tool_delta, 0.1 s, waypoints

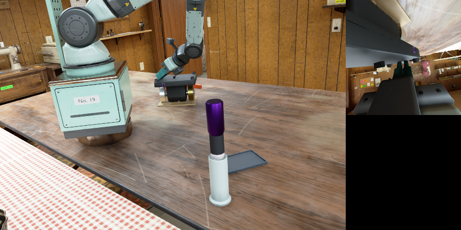R -84 276 1256, -67 56 48, -58 0 -81, 6. Camera 408, -4 35 94, 99 10 0

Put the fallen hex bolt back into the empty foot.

R500500500500501499494
